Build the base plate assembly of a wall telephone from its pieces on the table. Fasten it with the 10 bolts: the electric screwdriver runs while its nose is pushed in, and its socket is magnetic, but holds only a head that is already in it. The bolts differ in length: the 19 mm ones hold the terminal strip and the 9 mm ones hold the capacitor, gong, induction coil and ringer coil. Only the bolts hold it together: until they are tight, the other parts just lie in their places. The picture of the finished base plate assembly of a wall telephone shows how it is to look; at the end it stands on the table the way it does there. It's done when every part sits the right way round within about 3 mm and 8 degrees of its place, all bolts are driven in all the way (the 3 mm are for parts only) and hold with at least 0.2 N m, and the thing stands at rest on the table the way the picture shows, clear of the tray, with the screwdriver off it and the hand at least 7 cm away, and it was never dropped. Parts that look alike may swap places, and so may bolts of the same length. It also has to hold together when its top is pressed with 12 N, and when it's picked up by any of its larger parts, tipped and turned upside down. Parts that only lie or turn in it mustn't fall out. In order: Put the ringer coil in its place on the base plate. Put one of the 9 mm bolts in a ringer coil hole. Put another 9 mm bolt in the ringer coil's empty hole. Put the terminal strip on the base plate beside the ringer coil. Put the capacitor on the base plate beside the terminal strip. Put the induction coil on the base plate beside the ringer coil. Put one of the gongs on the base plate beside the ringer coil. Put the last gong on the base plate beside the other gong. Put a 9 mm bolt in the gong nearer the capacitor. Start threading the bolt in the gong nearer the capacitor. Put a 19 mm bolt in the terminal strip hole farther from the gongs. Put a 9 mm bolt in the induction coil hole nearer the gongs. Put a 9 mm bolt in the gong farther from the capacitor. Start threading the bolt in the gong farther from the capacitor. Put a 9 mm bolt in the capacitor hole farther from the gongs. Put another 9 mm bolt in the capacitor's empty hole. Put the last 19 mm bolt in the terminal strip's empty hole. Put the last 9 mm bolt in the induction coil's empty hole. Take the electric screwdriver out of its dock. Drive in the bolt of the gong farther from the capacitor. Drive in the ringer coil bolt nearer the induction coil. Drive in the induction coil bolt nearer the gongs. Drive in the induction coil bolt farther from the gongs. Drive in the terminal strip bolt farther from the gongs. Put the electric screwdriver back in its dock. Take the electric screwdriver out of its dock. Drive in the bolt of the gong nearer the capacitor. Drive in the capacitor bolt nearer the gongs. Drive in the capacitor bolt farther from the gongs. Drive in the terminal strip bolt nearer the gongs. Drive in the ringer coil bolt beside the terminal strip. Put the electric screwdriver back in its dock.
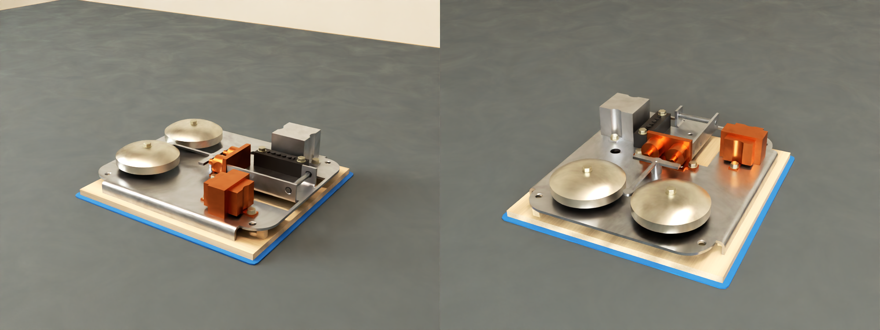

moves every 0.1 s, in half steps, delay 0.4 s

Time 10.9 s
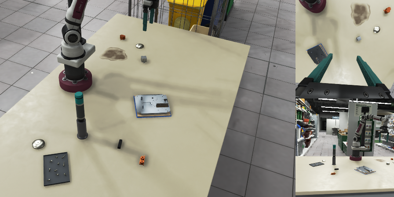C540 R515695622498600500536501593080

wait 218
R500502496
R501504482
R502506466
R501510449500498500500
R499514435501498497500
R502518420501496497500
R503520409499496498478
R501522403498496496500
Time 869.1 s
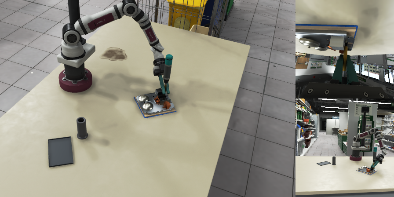C540 R541753561519551416597502523010

hold
hold
hold
hold
hold
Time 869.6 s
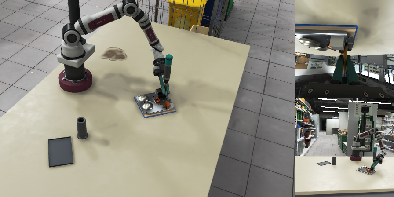C540 R541753561518551416597502523010

hold
hold
R501500502500496500500
R501500502500492500500
R501500502501490502500
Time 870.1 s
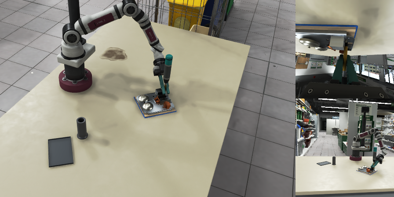C540 R541753561518551416597502523010

R499502503501492502500
hold
R498502501
hold
hold
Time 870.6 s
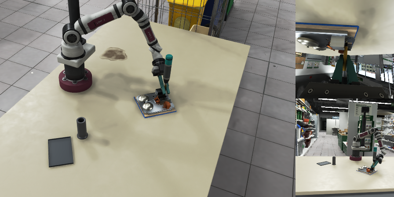C540 R542753561523551417596502528010

hold
hold
hold
hold
hold
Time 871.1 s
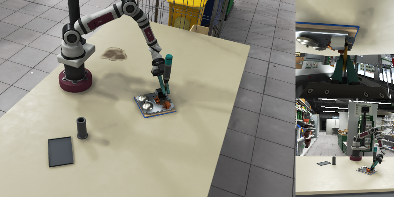C540 R542753561524551417596502529010

hold
hold
hold
R498500501501496502500
R501500502501492502500
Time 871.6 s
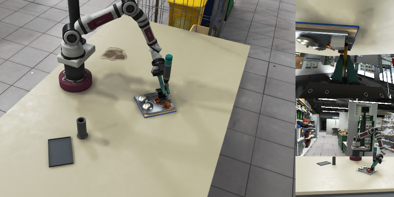C540 R542753561524551417596502529010

R501500502500488500500
R501500502500486500500
R501500502501490502500
hold
hold
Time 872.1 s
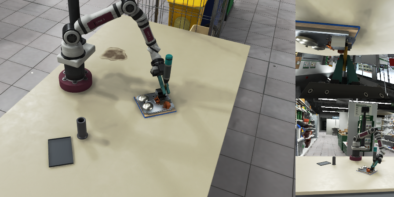C540 R542753561528551418594502533010

hold
hold
hold
hold
hold
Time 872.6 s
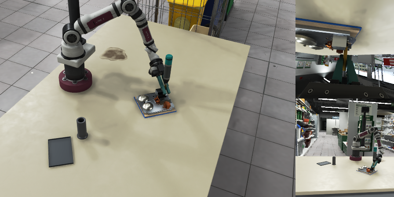C540 R542753562533550420592502539010

hold
hold
hold
hold
hold
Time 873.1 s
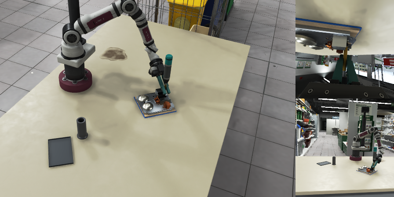C540 R542753562533551420592502539010

R501500502500494500500
R503500501500486500500
R503500503501482502500
R503500503501482502500
R501500502500488500500
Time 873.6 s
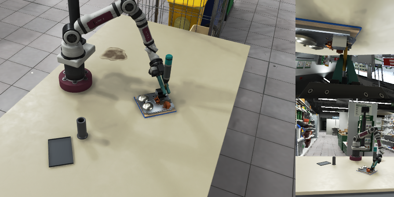C540 R542753562533550420592502539010

hold
hold
hold
hold
hold
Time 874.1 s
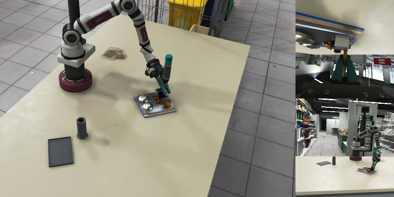C540 R543753562544550426585502552010

hold
hold
hold
hold
hold
